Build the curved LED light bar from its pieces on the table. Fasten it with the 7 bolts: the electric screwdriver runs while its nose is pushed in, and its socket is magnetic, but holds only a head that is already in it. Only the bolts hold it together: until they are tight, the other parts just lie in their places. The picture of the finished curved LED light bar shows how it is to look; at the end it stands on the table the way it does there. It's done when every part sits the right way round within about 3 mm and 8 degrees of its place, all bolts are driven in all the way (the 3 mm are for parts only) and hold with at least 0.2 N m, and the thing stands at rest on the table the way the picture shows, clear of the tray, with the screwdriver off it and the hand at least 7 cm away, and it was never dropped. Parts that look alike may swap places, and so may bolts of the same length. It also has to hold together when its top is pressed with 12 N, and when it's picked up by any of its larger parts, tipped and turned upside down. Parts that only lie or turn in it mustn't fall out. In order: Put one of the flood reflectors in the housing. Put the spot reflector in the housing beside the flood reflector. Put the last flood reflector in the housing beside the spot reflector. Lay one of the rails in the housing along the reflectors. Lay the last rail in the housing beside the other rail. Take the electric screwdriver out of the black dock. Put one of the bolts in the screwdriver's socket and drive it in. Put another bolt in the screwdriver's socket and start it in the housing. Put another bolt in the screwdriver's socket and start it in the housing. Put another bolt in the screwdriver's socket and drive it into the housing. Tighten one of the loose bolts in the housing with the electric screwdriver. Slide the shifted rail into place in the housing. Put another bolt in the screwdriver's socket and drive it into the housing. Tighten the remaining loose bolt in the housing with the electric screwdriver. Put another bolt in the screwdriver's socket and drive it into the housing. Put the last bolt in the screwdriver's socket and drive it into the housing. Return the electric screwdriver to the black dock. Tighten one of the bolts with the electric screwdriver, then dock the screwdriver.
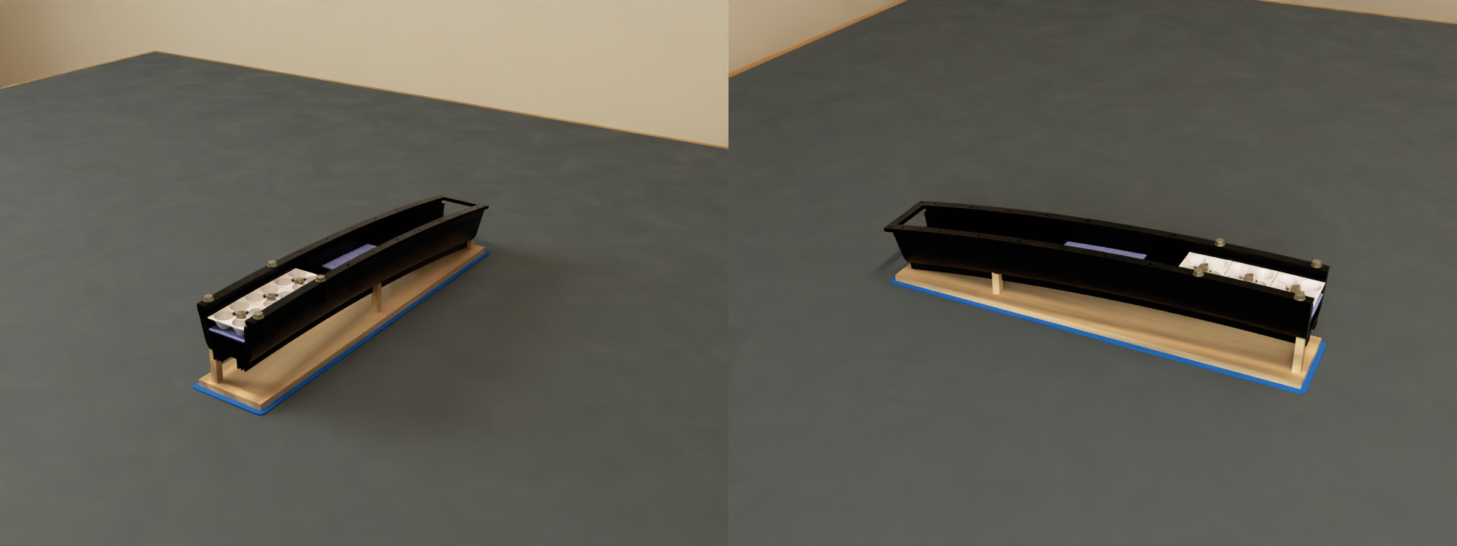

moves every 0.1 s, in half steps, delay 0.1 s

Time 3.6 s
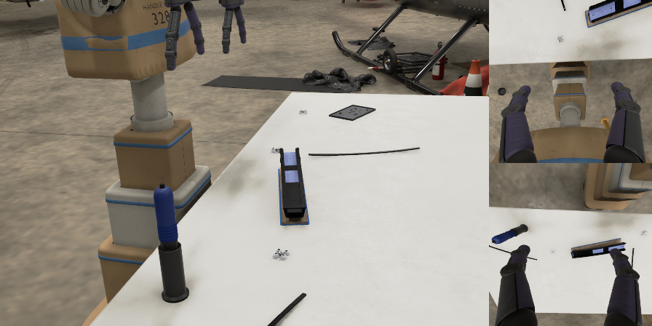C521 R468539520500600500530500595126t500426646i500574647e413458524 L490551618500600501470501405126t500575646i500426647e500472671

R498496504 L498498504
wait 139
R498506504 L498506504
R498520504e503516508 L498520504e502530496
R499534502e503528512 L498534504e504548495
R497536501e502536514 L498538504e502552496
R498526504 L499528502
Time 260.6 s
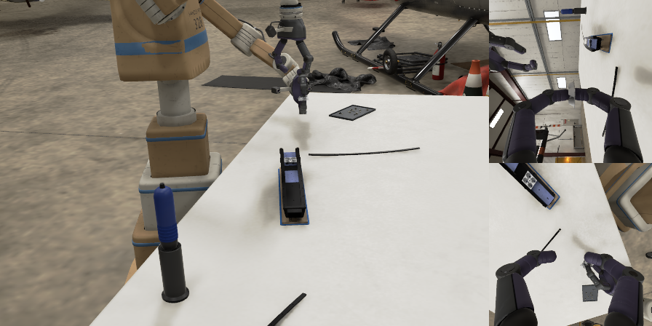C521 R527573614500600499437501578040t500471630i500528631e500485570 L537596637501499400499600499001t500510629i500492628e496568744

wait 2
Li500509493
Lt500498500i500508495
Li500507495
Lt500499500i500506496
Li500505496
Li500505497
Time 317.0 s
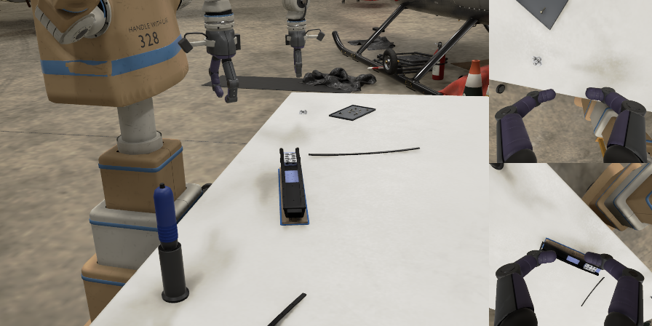C521 R484566530500600500464500593040t500471630i500528631e442479499 L537591688501600500497500400043t500530630i500471631e501502724

hold
hold
hold
hold
hold
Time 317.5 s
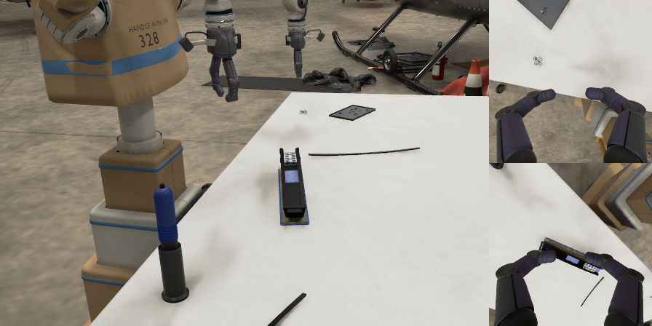C521 R485565531500600500464500593040t500471630i500528631e442479500 L537592689500600500497500400043t500530630i500471631e501502724

hold
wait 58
L498500504500492500500
L500506511500480500500t500499500i500501500
L504516524500462500500
L507524534500446500500
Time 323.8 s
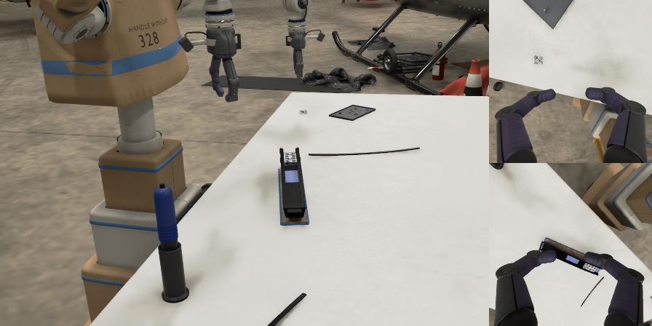C521 R485565531500600500464500593040t500471630i500528631e442479500 L538593690500600500507500400042t500529630i500471631e500504725

L510530542500432500500t500499500i500501500
L510530546500424500500
L509530548501422498500t500497500i500504499
L509530548501424498500t500495498i500508497
L509530548501424498500t500492497i500512495
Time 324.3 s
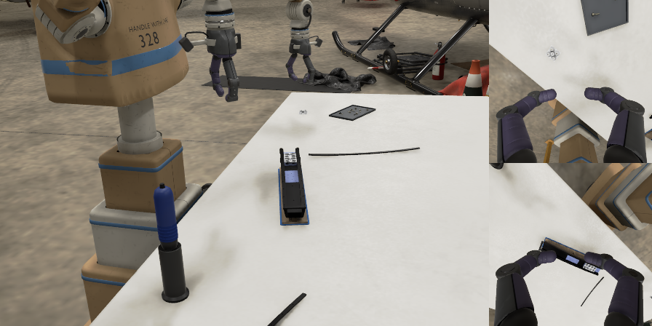C521 R485565531500600500464500593040t500471630i500528631e442479500 L541601701499600500560500420039t500528630i500472630e499509728

L509530548502424501500t500492498i500511496
L508534545502422501500t500495499i500506498e503516499
Re504502502 L507538538501426498500t500505503i500493504
L504550530501448498500e506532496
L502560519501478498500t500505502
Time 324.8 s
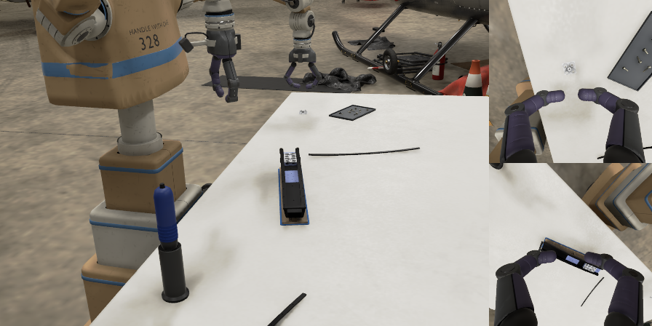C521 R484566531499600500464500593040t500471630i500528631e442480500 L544610713499600500597501475020t500520628i500483627e498514729

L498558510
L500534500
L497516497
hold
hold
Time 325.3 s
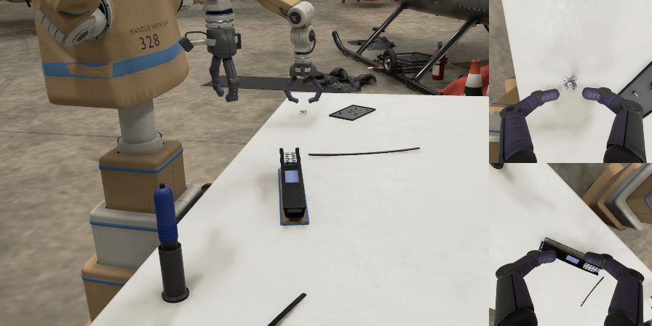C521 R485565531500600500464500593040t500471630i500528631e441480500 L544622716499600500599501485033t500525630i500476630e500521727

hold
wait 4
L498496499500498500500
hold
hold
hold
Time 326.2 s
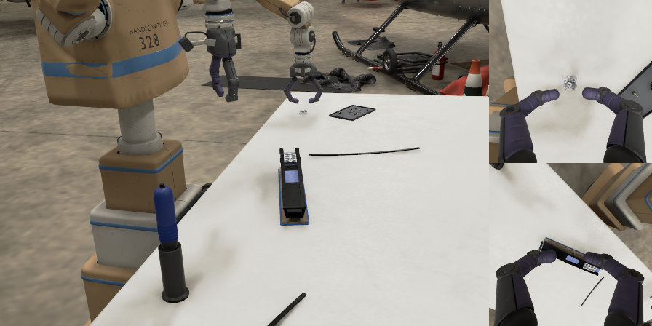C521 R485565531500600500464500593040t500471630i500528631e441480500 L544622716499600500599501485033t500525630i500476630e500521727

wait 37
Lt500499500i500501500
L496508498
L495526498499500497500
L495536498e502530495
L495534498
L496522498
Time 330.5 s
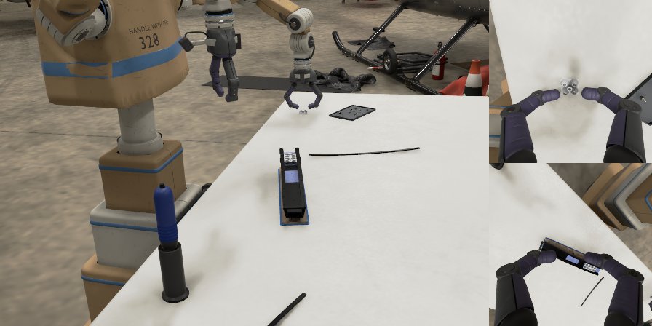C521 R485565531500600500464500593040t500471630i500528631e442480500 L544628715500600499599500486031t500524630i500477630e500524727

L496508498
hold
hold
hold
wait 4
L498500499
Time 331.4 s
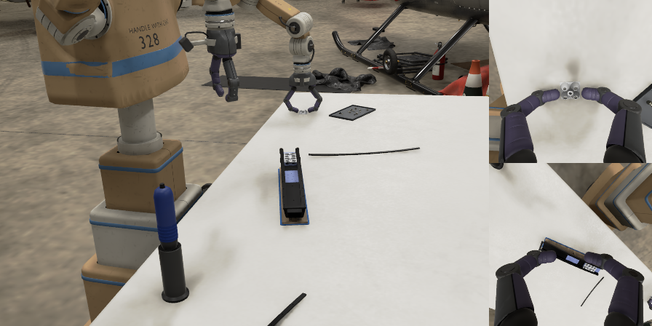C521 R485565531500600500464500593040t500471630i500528631e442480500 L544631715500600499599500485031t500524630i500477630e501526727

L497504501501502498500
L496506500
L496504498
Li500499501
hold
Li500499502
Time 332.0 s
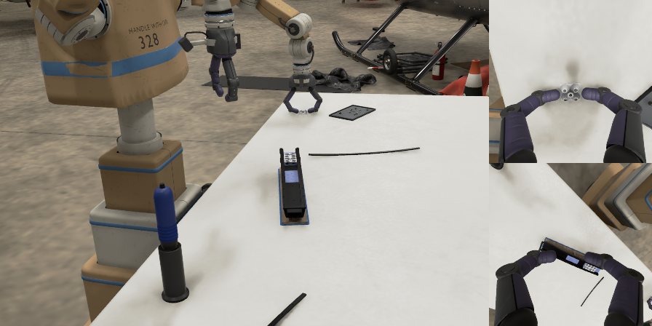C521 R484565531500600500464500593040t500471630i500528631e442480500 L544632715501600500599499485030t500524630i500477629e501527726

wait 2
Lt500500501i500498503
hold
Le501516498
hold
Li500498503
Li500499502
L496502498t500498499i500503500
Lt500496498i500506498
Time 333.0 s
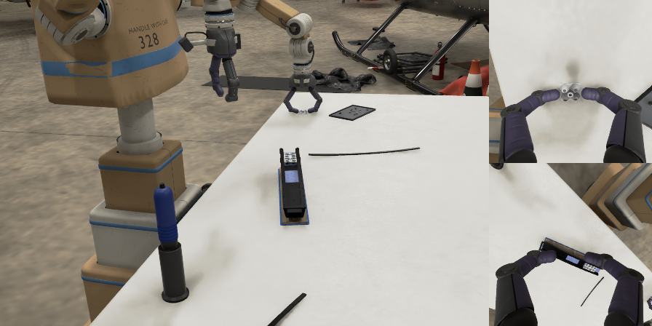C521 R484565531500600500464500593040t500471630i500528631e442479500 L544631715501600500599499485030t500524630i500477630e500528727

Lt500495498i500507498
L498498499
L498498499i500505499
L498500499
Lt500496500i500506499
hold
L498502499t500496499
Li500507498
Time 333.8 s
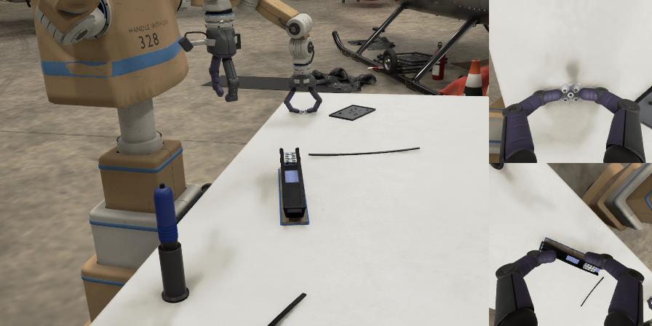C521 R484565531500600500464500593040t500471630i500528631e442479500 L544632715501600500599499485024t500521629i500480629e500528727

hold
L496500500
hold
hold
L498502499
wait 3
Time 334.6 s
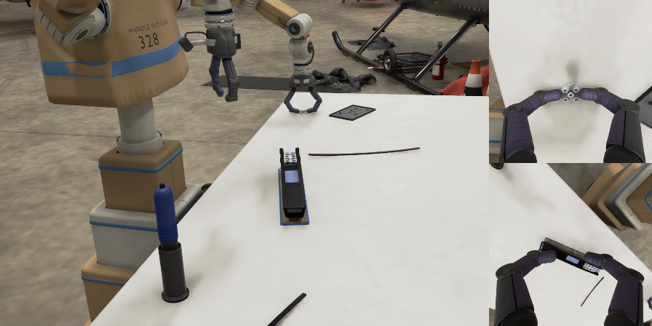C521 R484565531500600500464500593040t500471630i500528631e442479500 L544632715501600500599499485024t500521629i500480629e500528727

Le495528502
hold
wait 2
Li500506499
Lt500497499i500504499
L497502501499498502500t500498500
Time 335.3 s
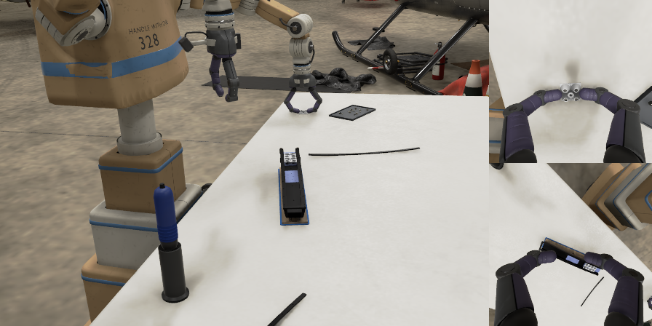C521 R484565531500600500464500593040t500471630i500528631e442480500 L544632715501600500599499485024t500521629i500480629e499531728

L497500501i500503500
L497496501i500502500
L496490500t500499500
L496486500
L496478498
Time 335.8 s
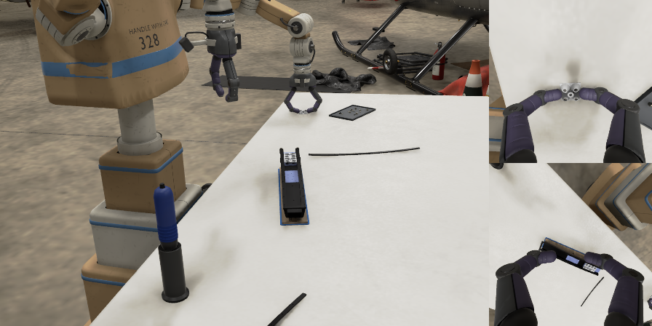C521 R485565531500600500464500593040t500471630i500528631e442480500 L544631715500600499599500485024t500521630i500480630e499531728

L496472498
hold
L496490498
hold
L498496499
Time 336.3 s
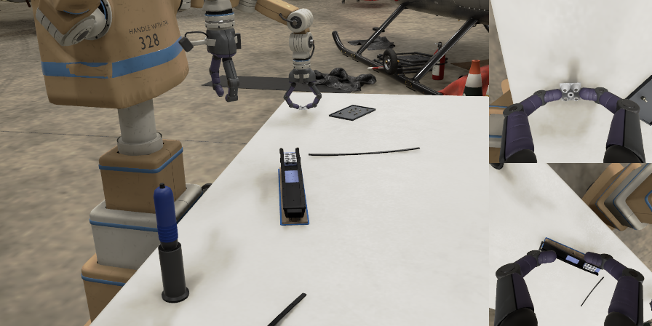C521 R485565531500600500464500593040t500471630i500528631e442480500 L544627715500600499599500485024t500521630i500480630e498529729

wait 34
R497498501503500499500 L496494498
R502502510508504497500 L498488499
R510508522518508495500t500501500i500498499 L499476497
R520516542535516492500i500499500 L499458497
R529524562549520489500 L499444497
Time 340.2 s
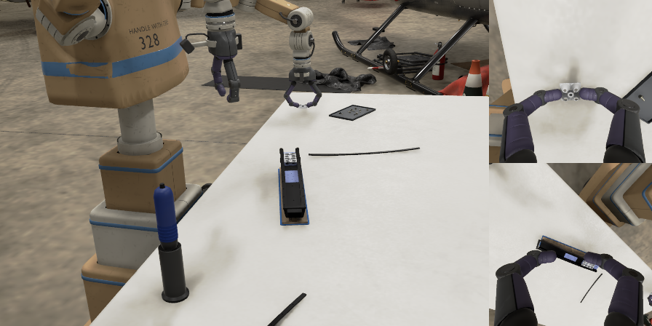C521 R486566534501600506467495594039t500472630i500527631e441482498 L544625715500600499599500485024t500521630i500480630e498529729

R533526572558524489500t500503500i500496499 L496436498
R537528578562526489500t500506499i500491497 L495432498
R537528578563524491500t500509497i500486494 L496432494e500468500
R540532582567524493500t500508497i500488495 L496432485
R540530577566522495500i500493498 L493442473502502501500e509462491
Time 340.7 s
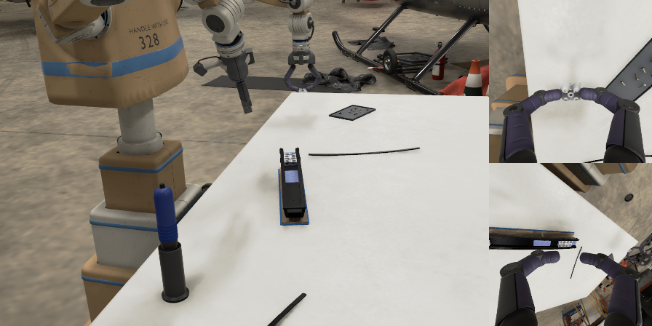C521 R497573556516582554485447584020t500480628i500516627e440505485 L544608714501600499599499485024t500521630i500480630e496520732

R540532577567520497500t500494503i500507505e504614491 L488454459e512464488
R541530580569518498500t500495503i500510505 L487462446500502500500e515464482
R539536579569516503500t500497503i500507504e517632516 L483476440499504502500e516474479
R539532584569514503500t500501501e522636534 L486480434499504502500e521470472
R536538585568510505500t500502500i500499500 L483488435
